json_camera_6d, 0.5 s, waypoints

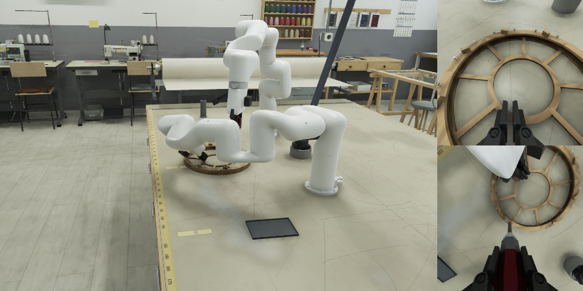R 71 -89 1442, -4 93 36, 38 -32 87, 32. L -74 46 1597, 51 50 70, 67 28 -69, 7. Camera 645, 2 -93 -35
{"right": {"position": [0.071, -0.089, 1.442], "rotation": [-0.924, -0.170, 0.341, 0.379, -0.323, 0.867], "gripper": 0.032}, "left": {"position": [-0.074, 0.046, 1.597], "rotation": [0.540, -0.820, 0.189, 0.668, 0.281, -0.690], "gripper": 0.007}}

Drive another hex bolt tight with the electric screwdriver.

{"right": {"position": [0.115, -0.122, 1.498], "rotation": [-0.925, -0.170, 0.341, 0.379, -0.325, 0.866], "gripper": 0.000}, "left": {"position": [-0.073, 0.054, 1.599], "rotation": [0.541, -0.818, 0.195, 0.668, 0.277, -0.691], "gripper": 0.008}}
